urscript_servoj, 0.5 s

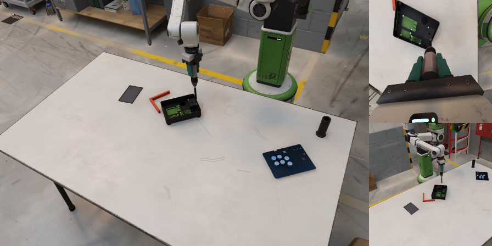R joints 89 104 -102 113 -81 74 124, 657 -220 1030, 0 0 -100, -98 22 0, 33. Torso joints 455. Base. Camera 1657 374 1897, -57 -39 -73, -48 87 -9
servoj([1.5584, 1.8188, -1.7732, 1.9785, -1.4191, 1.2940, 2.1615])
rq_move(166)
set_torso([0.455])
set_base([0.000, 0.000, 0.0000])

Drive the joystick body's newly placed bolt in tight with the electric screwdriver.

servoj([1.5526, 1.8252, -1.8117, 1.9811, -1.4258, 1.2567, 2.5162])
rq_move(255)
